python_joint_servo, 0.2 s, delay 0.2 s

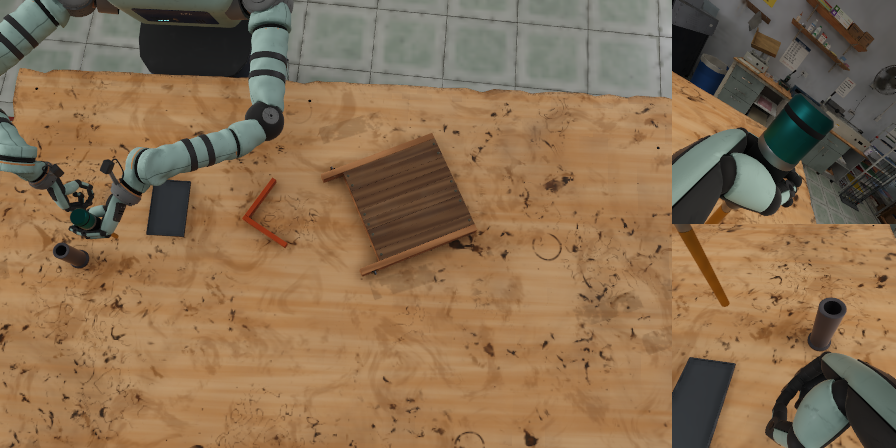R joints 91 67 -52 90 124 -92 106, 625 -161 108, -33 65 -69, 79 -22 -58, 0, tips 15 33 90, 16 42 91, 5 36 58. L joints 101 28 -47 73 -150 46 -70, 740 -125 258, 21 -96 -16, -96 -24 17, 0, tips 11 -39 101, 19 -40 103, 4 -30 97. Torso joints 84. Base. Camera 1015 430 1466, -25 -1 -97, -5 100 1
right.servo_j([1.594, 1.163, -0.906, 1.575, 2.162, -1.610, 1.851])
right.gripper.move(0.000)
right.move_thumb(0.015, 0.033, 0.090)
right.move_index(0.016, 0.042, 0.091)
right.move_middle(0.005, 0.036, 0.058)
left.servo_j([1.760, 0.492, -0.812, 1.265, -2.615, 0.811, -1.215])
left.gripper.move(0.000)
left.move_thumb(0.011, -0.039, 0.101)
left.move_index(0.019, -0.040, 0.103)
left.move_middle(0.004, -0.030, 0.097)
torso.move(0.084)
base.move(0.000, 0.000, 0.000)

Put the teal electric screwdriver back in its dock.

right.servo_j([1.599, 1.159, -0.910, 1.576, 2.161, -1.613, 1.858])
right.move_thumb(0.015, 0.033, 0.089)
right.move_index(0.017, 0.040, 0.090)
left.servo_j([1.759, 0.500, -0.811, 1.273, -2.610, 0.815, -1.218])
left.move_thumb(0.012, -0.053, 0.095)
left.move_index(0.016, -0.027, 0.096)
left.move_middle(0.004, -0.029, 0.097)
base.move(0.013, -0.068, 0.000)
